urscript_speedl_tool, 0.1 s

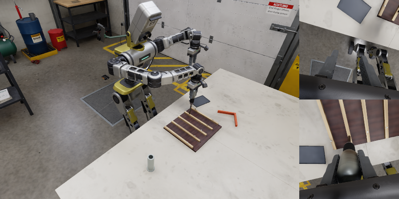R 301 807 1033, 0 100 0, -73 0 -68, 36. L 325 692 1290, 1 100 0, -65 0 -76, 44. Base. Camera 1011, 0 63 77, 100 0 0

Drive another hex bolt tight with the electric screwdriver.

speedl(in_tool([0.000, 0.000, 0.000, 0.00, 0.00, 0.00]), a=5) # right
rq_move(196) # right
speedl(in_tool([0.000, 0.000, 0.000, 0.00, 0.00, 0.00]), a=5) # left
rq_move(153) # left
set_base([0.000, 0.000, 0.00])
